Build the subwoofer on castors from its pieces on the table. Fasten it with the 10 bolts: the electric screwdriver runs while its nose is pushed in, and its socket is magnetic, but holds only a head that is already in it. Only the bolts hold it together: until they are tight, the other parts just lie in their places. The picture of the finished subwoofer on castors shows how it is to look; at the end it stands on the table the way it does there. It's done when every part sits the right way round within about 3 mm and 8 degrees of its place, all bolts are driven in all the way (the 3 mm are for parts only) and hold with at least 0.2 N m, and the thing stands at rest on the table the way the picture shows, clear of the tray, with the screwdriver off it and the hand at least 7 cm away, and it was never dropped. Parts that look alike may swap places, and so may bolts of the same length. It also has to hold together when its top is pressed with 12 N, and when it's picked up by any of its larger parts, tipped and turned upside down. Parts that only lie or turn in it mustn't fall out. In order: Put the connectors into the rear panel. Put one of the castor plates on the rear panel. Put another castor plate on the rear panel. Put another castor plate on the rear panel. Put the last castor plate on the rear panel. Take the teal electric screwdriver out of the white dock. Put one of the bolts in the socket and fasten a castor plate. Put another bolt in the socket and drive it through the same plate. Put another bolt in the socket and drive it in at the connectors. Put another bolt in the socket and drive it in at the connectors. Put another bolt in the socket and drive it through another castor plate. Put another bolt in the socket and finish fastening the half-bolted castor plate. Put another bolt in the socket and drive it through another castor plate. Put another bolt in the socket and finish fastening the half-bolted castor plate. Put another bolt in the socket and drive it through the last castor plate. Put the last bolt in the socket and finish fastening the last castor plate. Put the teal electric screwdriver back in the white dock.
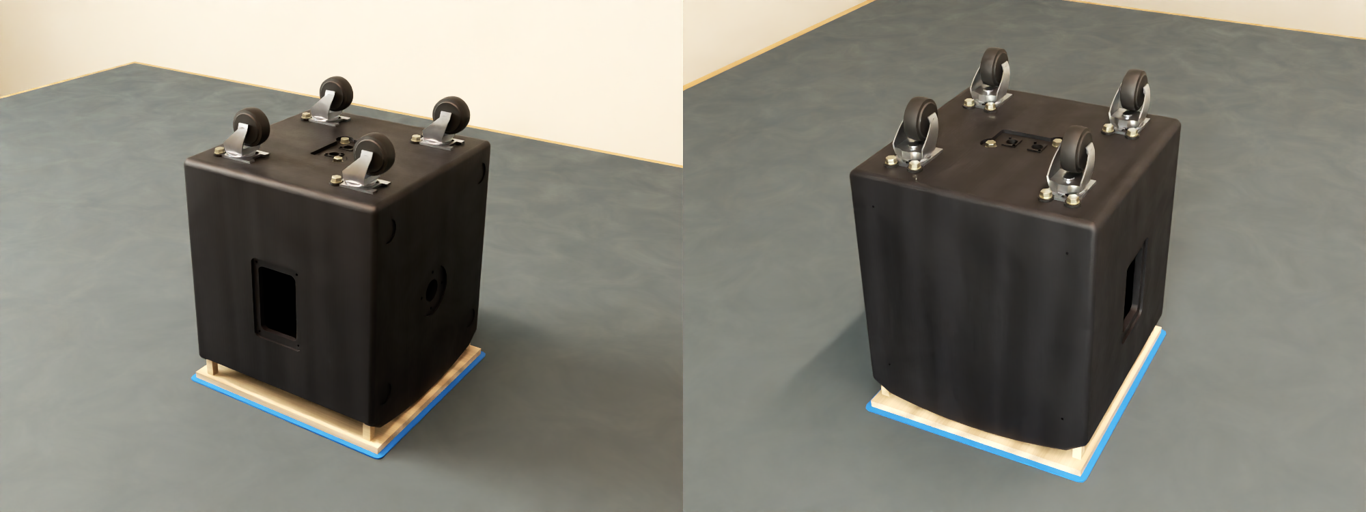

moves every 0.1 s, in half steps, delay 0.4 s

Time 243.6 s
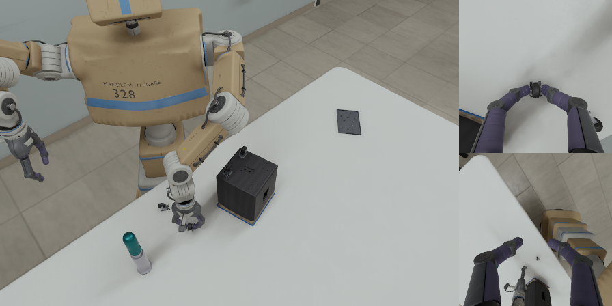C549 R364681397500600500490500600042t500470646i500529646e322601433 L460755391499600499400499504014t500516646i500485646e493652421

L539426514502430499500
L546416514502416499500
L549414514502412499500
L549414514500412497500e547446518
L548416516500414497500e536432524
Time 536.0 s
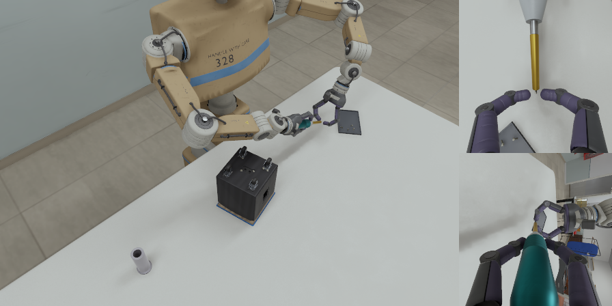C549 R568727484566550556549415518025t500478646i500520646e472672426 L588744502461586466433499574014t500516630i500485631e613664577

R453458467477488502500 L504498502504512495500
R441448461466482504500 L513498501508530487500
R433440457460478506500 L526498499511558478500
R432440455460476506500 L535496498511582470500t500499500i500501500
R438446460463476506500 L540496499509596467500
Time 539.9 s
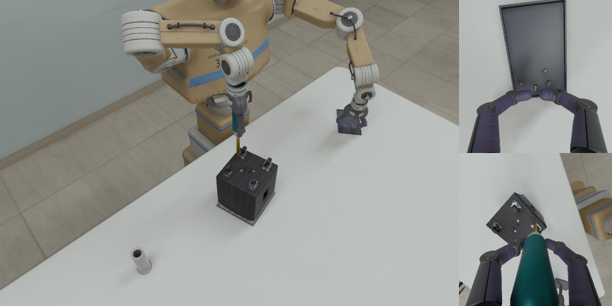C549 R502681434502600501482499598025t500478646i500520646e445600432 L621755506503599513598500479010t500514630i500487631e603654539

hold
hold
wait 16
R497498502
R500504503
R500508503
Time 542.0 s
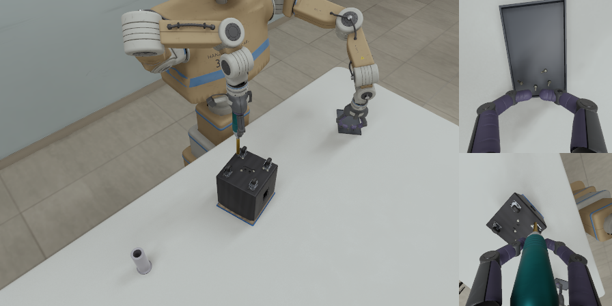C549 R502681434502600501482499598025t500478646i500520646e445600432 L621755506503599513598500479010t500514630i500487631e603654539

R502506503
hold
R500498503i500464481
R496498501
R498498501
R501498502
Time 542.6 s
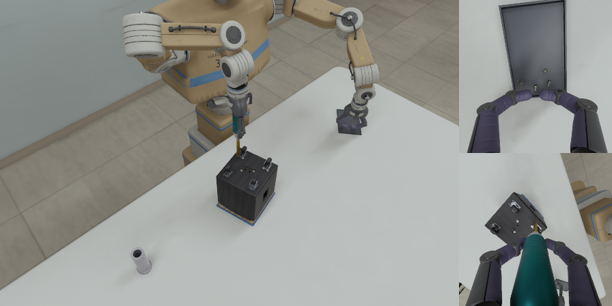C549 R502683434502600501482499598025t500478646i500520646e446601431 L621755506503599513598500480010t500514630i500487631e603654539

R501496504
R496494505
R496494501
R499494498
R501496502
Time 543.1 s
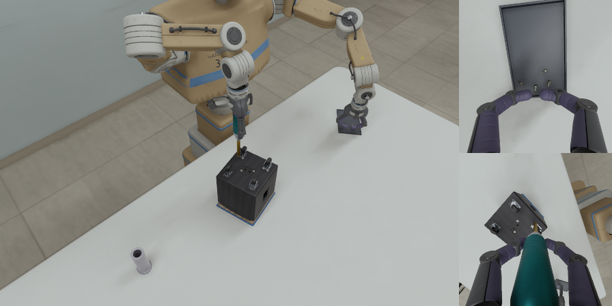C549 R502684434502600501482500598025t500478646i500520646e446601431 L621755506503599513598500480010t500514630i500487631e603654539

R499498506
R498498504
R498498501
hold
hold
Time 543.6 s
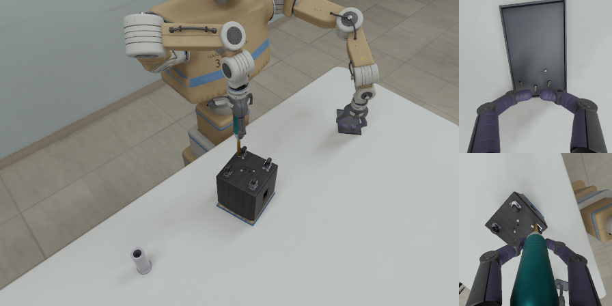C549 R502684434502600501482499598025t500478646i500520646e446601431 L621755506503599513598500480010t500514630i500487631e603654539

hold
hold
hold
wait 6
R497498502
R497500502
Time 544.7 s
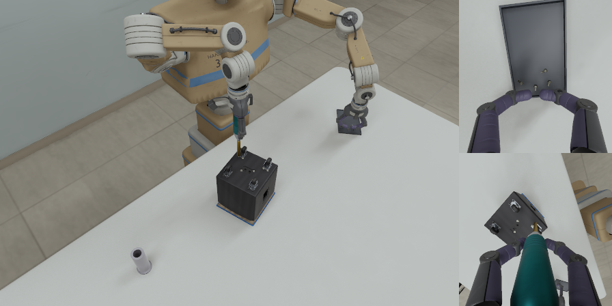C549 R502684434502600501482499598025t500478646i500520646e446601431 L621755506503599513598500479010t500514630i500487631e603654539

R498504501
R498504501
R498506501
L498498501
hold
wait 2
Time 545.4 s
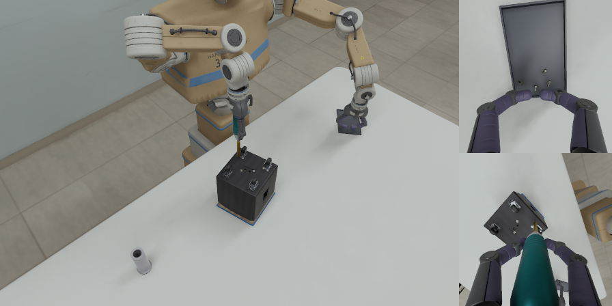C549 R502685434502600501481500598025t500478646i500520646e446602430 L621755506503599513598500480010t500514630i500487631e603654539

R497504502
hold
hold
hold
Re510532476
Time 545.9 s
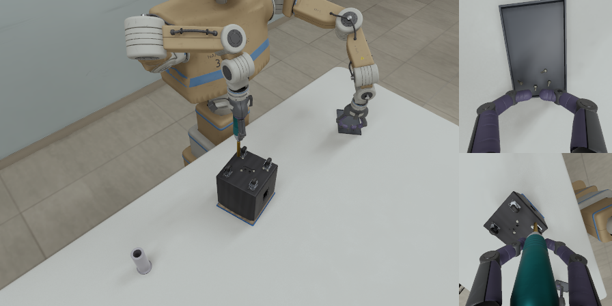C549 R502685434502600501482499598025t500479646i500520646e446602430 L621756505503599513598500479010t500514630i500487631e602655539

R498502501 L497500502
L497506502
L497510502500502500500
R498504504 L497510502
L496508501
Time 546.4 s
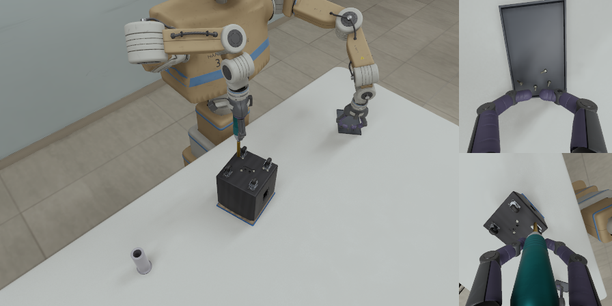C549 R502685434502600501481500598025t500478646i500520646e447604429 L621755506503599513598500480010t500514630i500487631e602655539

L496506501
L498504501
L500506503
R498504501 L497506502
Ri500463480 L497496502
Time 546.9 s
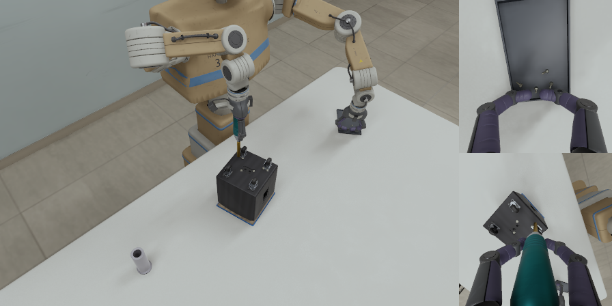C549 R502686434502600501482500598025t500478646i500520646e447606427 L620759505503599513598500479010t500514630i500487631e602657538

Li500499501
hold
hold
R497502502
Rt500527488
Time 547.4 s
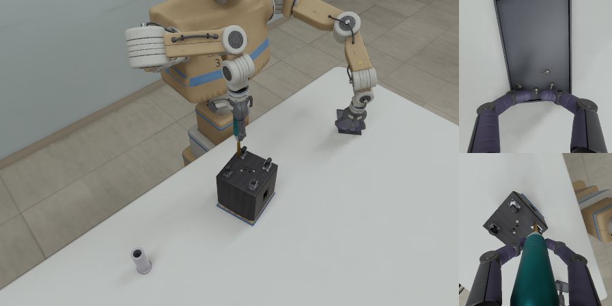C549 R502686434502600501481500598025t500479646i500520646e447606427 L620759505503599513598500479010t500514629i500487630e601658538

Lt500499500i500501500
Lt500495500i500505500
R497504502
Lt500496500i500505500
Lt500496500i500505500
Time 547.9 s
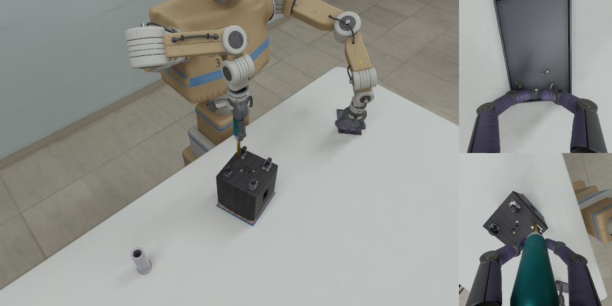C549 R502686434502600501481500598025t500479646i500520646e447606427 L620759505503599513598500479010t500514630i500487631e601657538

Li500505500
R498504501 Lt500496500
L498494501t500500499i500502498
Lt500498498i500505497
R497504502 Lt500497497i500506496
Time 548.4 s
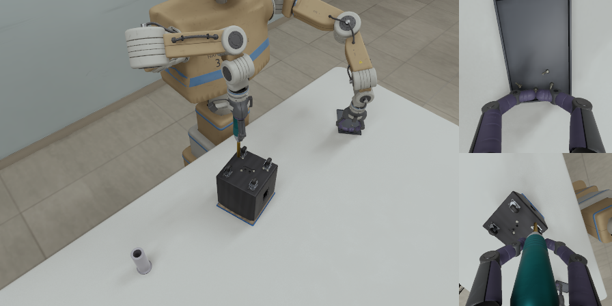C549 R502686434502600501481500598025t500478646i500520646e447606427 L620759505503599513598500479000t500508630i500493631e601657538

L498502504
hold
hold
L498496501t500495497i500508495
L498494501t500494496i500510494
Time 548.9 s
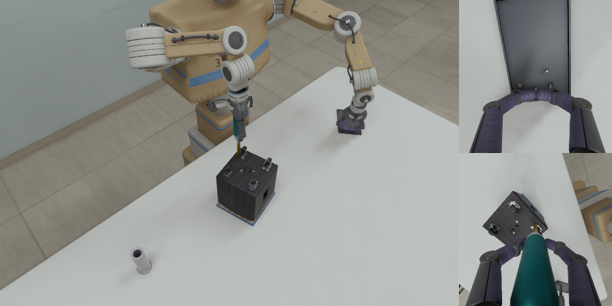C549 R502686434502600501482500598025t500478646i500520646e447606427 L620759505503599513598500479000t500508630i500494631e601657538

R498504501 L498488501
L497480502
L498476504
L498476504
L500480503
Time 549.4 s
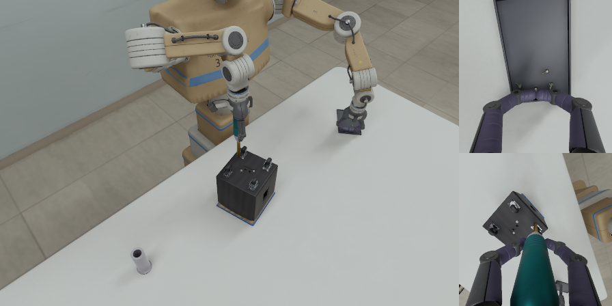C549 R502686434502600501482500598025t500478646i500520646e447606427 L620759505503599513598500479000t500508630i500494630e601657538

L498488501
hold
hold
hold
hold
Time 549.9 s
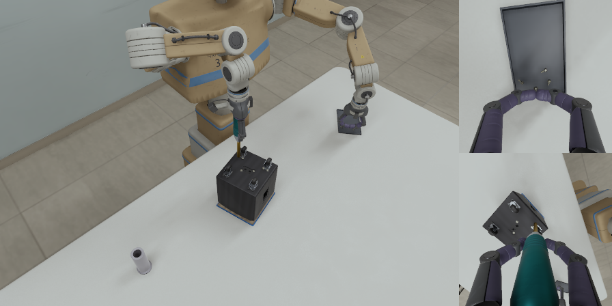C549 R502686434502600501482500598025t500479646i500520646e447606427 L621754506503599512598500479000t500508630i500494630e603654539

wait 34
R497496502 L497494502500494500500
R497486502e500490507 L498492501500486500500
R497472502e498476518 L497486502500470500500
R500454503e495464528 L492480503500452500500
R512446514504504495500e496462529 L483476504500436500500
R527452525508512490500 L472476502500422500500
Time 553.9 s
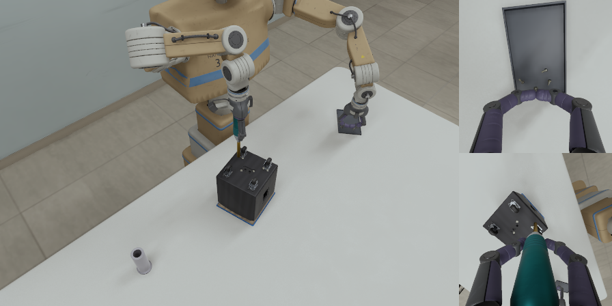C549 R502686434502600501482500598025t500478646i500520646e447606427 L620754506502599513598500480000t500508630i500494630e603654539

R547466536516522484500 L458474500500412500500
R563482541523530481500 L449474497500408500500e509492513
R567494543527532479500 L444478497504404502500e507482510
R567502543528532481500 L442480497506398508500e507486510
R559512542529530482500 L445486502506394515500e512500521
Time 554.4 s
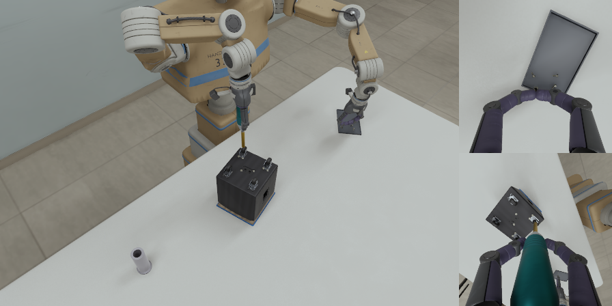C549 R506676437507600504487496599025t500478646i500520646e445598433 L616749505496599512594500535000t500508630i500494630e604653542

R556516542527530483500 L450486501505390521500
R549528539527528483500 L451494503504392527500
R544534535527526483500 L453496503500396532500
R543546533530526484500 L456496504494402533500
R544560535536530485500 L460498501489408532500
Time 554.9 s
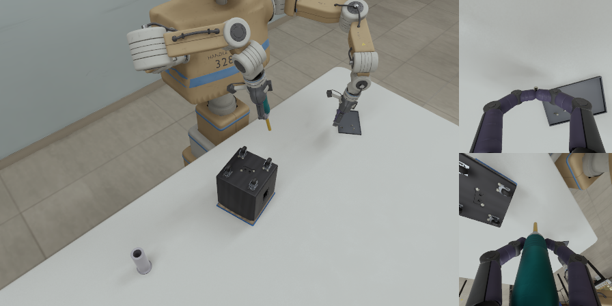C549 R524677449526594524513472595025t500478646i500520646e448606427 L602744503481598505529501596000t500508630i500494630e607651547

R546572534539530485500 L468498500487430526500
R543574531541528486500 L478498500490458517500
R542578532542528487500 L488498501494480509500
R541576530542526487500e508604490
R539572529539522490500 L497498502
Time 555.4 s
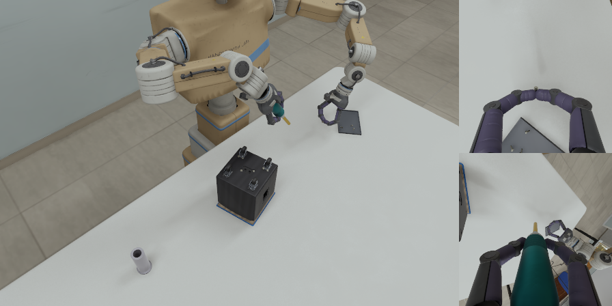C549 R537690459545580539530445578025t500478646i500520646e451623419 L590744502463590475444500583000t500508630i500494630e613661569

R534562525535518490500 L496498501498500501500
R527546521527514493500
R519532516521510495500
R509516509
R501506504503502498500
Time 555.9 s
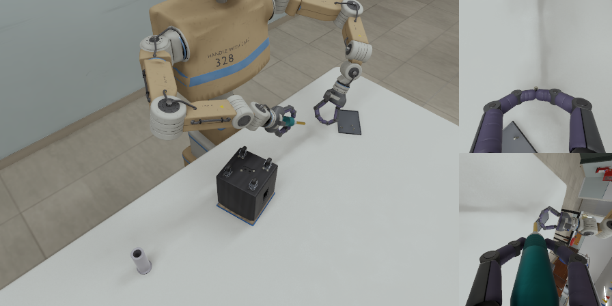C549 R549709467561558553538419545025t500478646i500520646e453649415 L588744502462586467433499575000t500508630i500494630e613664577

hold
hold
hold
hold
hold
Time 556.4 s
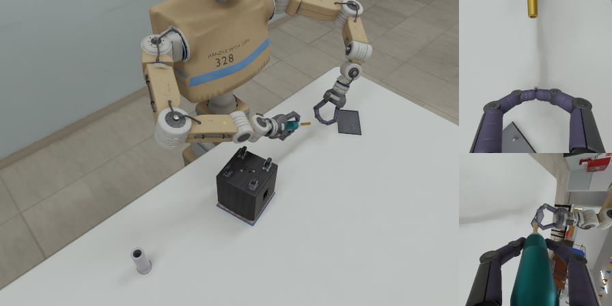C549 R553716470566550556538413532025t500478646i500520646e455661416 L588744501462586466433499574000t500508630i500494630e613664577

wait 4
R501500504
R511506512499498498500
R526516523495496496500
R541526535491494494500
R544528538490494492500
R537522535493496493500
R527516528495498496500
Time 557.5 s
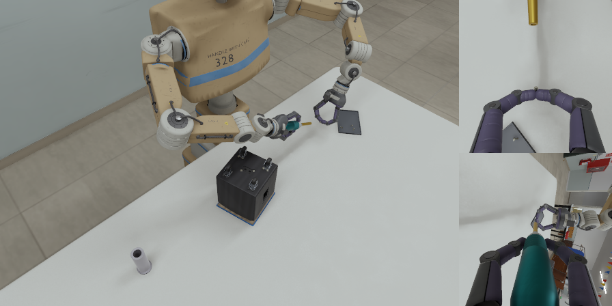C549 R555717472566549556537413533025t500478646i500520646e456663417 L588744501462586466433499574000t500508630i500494630e613664577

R518512519498498497500
R514510517
R512508514
R510504510495498496500
R505500504486492490500e515492504
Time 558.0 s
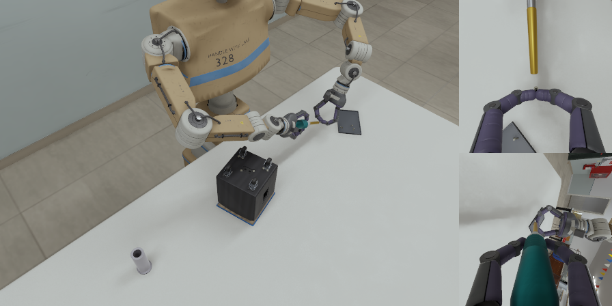C549 R565724480566550556531414540025t500478646i500520646e468668423 L588744501462586466433499575000t500508630i500494630e613664577

R500498500489492491500
R495496503504502502500 L498494501
R493496505515512514500
R494498499521516520500
R498498497514510512500 L496500501
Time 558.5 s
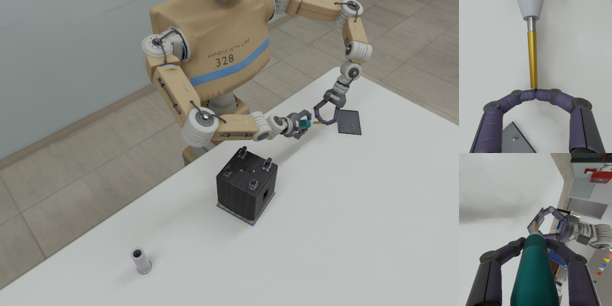C549 R568727482566550556525415546025t500478646i500520646e472670426 L588744502462586466433499575000t500508630i500494630e613664577

R500494500498498497500 L496498501
R500490503484488484500
R494496502479484480500 L498496501
R493502500485490489500
R498500497502502503500
